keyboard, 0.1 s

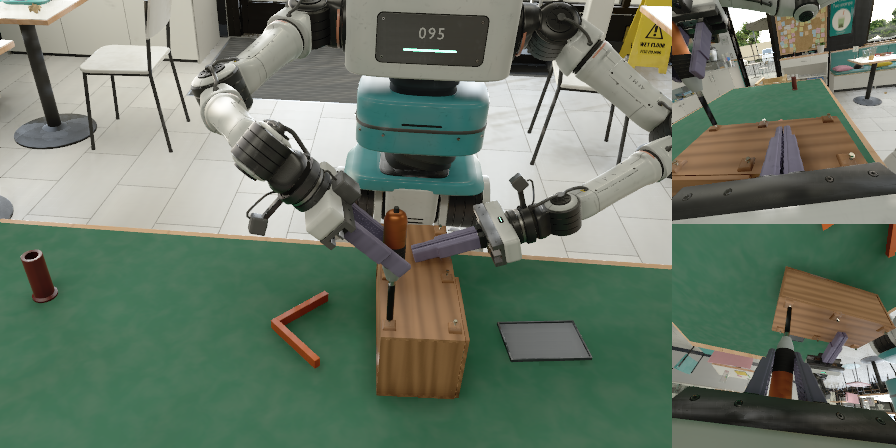R 95 542 695, 72 69 5, -8 0 100, 33. L 158 661 863, -96 29 -7, -7 1 100, 2. Base. Camera 813, 1 57 82, 100 -1 0

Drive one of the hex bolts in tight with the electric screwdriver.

R> x10 L> z4
